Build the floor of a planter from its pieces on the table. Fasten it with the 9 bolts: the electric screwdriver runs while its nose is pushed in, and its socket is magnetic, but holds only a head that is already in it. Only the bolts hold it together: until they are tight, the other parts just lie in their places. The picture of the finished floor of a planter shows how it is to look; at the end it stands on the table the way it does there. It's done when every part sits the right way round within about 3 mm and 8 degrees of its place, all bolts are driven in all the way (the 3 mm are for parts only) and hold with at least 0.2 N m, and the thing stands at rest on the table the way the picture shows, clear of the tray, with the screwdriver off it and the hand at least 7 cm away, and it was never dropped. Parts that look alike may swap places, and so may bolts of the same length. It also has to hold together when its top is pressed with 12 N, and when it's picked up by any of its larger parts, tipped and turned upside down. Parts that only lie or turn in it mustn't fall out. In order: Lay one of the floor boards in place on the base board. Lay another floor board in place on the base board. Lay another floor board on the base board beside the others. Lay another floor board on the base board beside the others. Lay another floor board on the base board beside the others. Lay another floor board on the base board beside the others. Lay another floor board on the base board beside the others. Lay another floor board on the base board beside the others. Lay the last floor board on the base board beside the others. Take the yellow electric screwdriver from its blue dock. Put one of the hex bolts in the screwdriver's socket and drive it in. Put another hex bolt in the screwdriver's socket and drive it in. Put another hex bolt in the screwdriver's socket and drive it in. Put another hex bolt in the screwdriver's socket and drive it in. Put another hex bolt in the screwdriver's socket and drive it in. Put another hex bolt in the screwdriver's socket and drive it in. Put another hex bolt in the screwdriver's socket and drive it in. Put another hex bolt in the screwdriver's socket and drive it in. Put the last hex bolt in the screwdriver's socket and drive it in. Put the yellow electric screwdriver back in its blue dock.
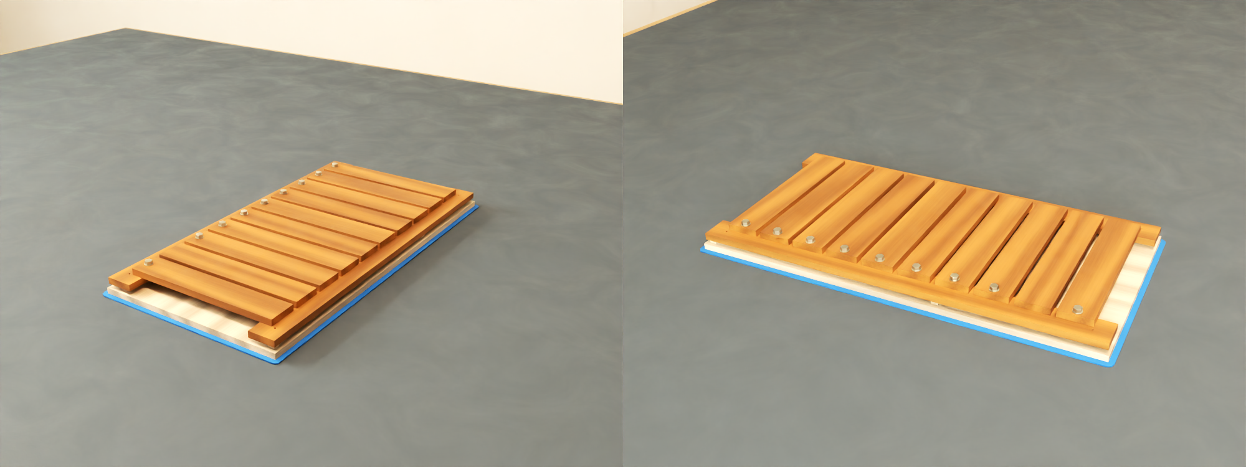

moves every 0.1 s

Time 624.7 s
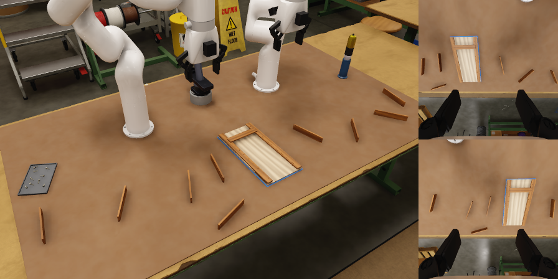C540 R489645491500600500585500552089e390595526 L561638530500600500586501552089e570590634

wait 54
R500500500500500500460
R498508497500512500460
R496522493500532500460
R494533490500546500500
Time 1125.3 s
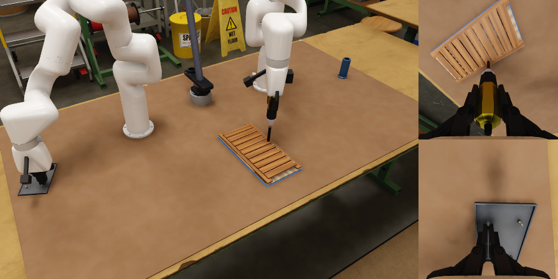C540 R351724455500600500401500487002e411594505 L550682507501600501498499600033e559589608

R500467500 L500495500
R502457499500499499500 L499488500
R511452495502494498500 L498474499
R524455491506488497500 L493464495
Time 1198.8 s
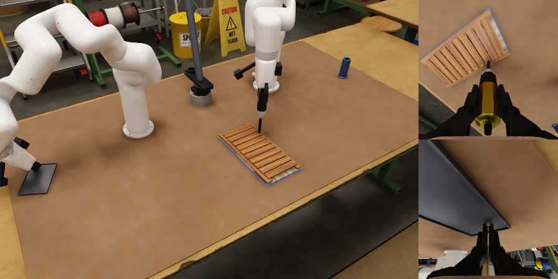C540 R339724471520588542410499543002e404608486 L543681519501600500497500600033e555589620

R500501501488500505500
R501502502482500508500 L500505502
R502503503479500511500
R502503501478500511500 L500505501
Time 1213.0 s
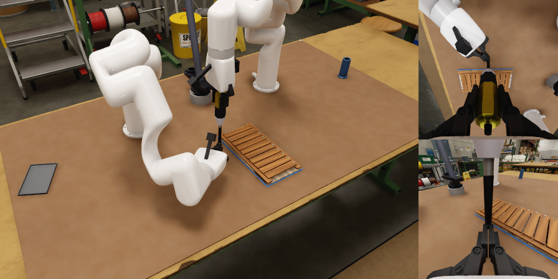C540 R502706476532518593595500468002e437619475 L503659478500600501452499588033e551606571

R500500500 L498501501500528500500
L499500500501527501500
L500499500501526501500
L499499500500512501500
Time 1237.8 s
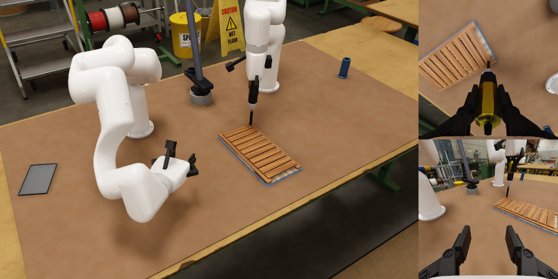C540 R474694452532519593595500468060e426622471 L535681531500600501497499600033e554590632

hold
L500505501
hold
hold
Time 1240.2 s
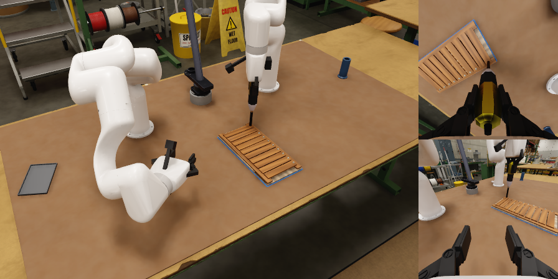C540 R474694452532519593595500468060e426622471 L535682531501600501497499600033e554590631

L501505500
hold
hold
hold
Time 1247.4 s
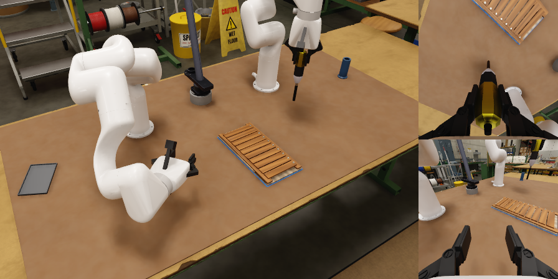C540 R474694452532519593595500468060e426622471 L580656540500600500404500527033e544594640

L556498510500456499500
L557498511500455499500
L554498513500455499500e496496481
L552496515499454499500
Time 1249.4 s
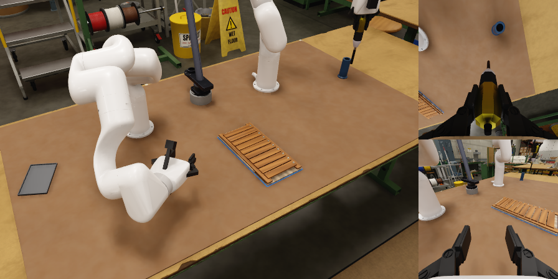C540 R474694452532519593595500468060e426622471 L654653614502600499597499523033e546590616

L511497551500451500500
L511498549500452500500
L512501550500455499500
L511505544500462499500
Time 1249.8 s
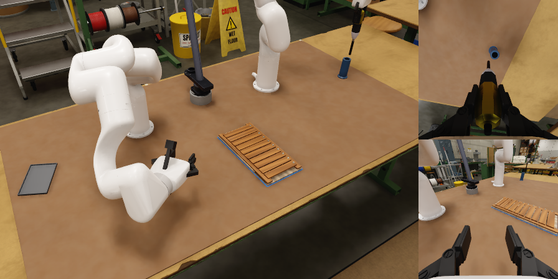C540 R474694452532519593595500468060e426622471 L658653633502600500566499575033e551589615

L506513527500477500500
L503514511500489500500
L501509503
L501500500
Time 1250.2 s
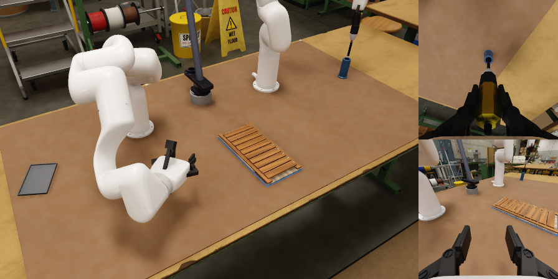C540 R474694452532519593595500468060e426622471 L660658641502600500547499588033e555589616

hold
hold
hold
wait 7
L500503500
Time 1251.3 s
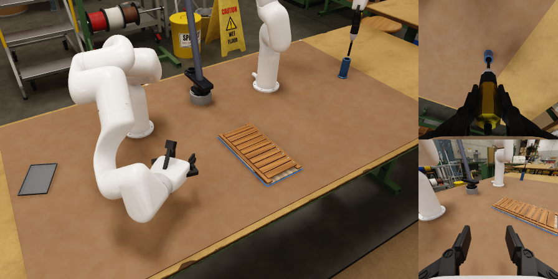C540 R474694452532519593595500468060e426622471 L660658641502600500548499588033e555589616

L501511500
L501519499
L501524500
L500526500
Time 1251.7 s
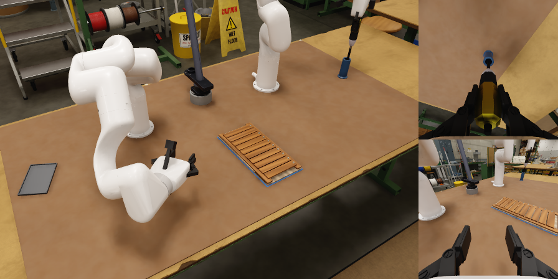C540 R474694452532519593595500468060e426622471 L660667641502600500548499588033e556588616

L498527500
L498527500
L498528500
L499525501
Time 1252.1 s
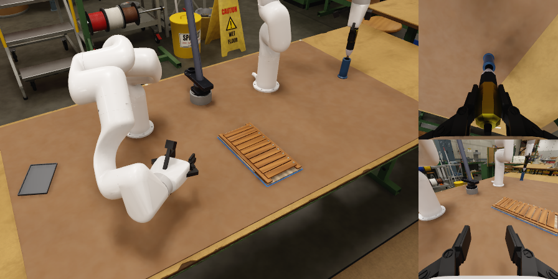C540 R474694452532519593595500468060e426622471 L660679641502600500548499588033e558588617

L500520501
L501514501
L501511500
L501506500
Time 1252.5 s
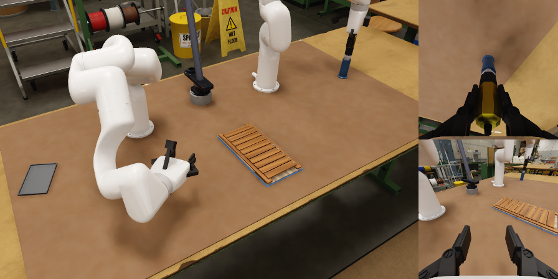C540 R474694452532519593595500468060e426622471 L660685641502600500548499588033e561588618

hold
L500501499500500500517
hold
hold
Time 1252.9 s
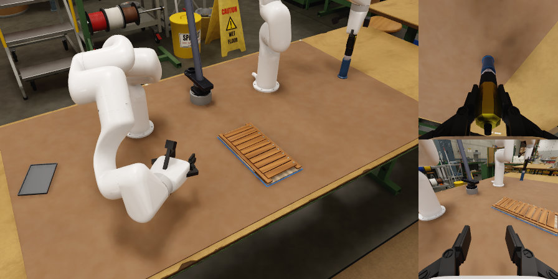C540 R474694452532519593595500468060e426622471 L660685641502600501548499588036e561588618

hold
hold
hold
L500493501
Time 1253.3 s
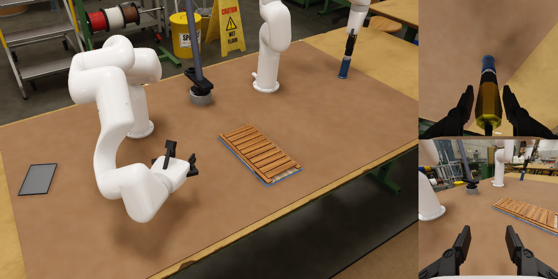C540 R474694452532519593595500468060e426622471 L660685641501600500548499588050e561588618

L501479501
L503464500
L503456499
L502455499
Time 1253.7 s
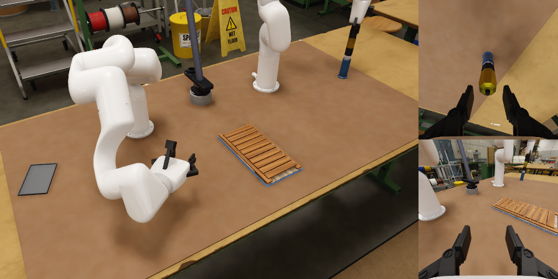C540 R474694452532519593595500468060e426622471 L661673641502600500548499588050e557588617

L501459500
L499473500
L499486500
hold
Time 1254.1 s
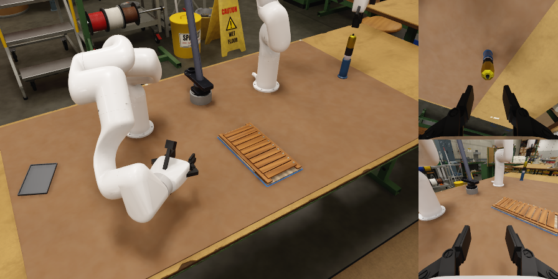C540 R474694452532519593595500468060e426622471 L660660641502600500548499588050e555589617

hold
hold
hold
hold
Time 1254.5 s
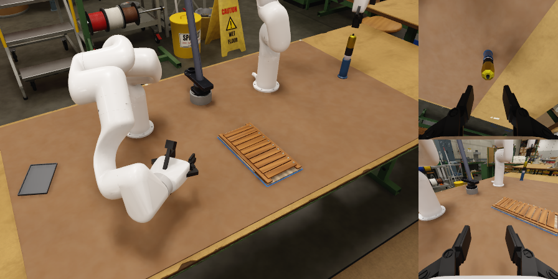C540 R474694452532519593595500468060e426622471 L661660641502600500548499588050e556588617

hold
hold
hold
hold
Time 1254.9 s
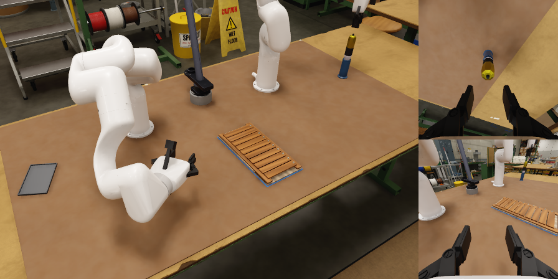C540 R474694452532519593595500468060e426622471 L661660641502600500548499588050e556588617

done
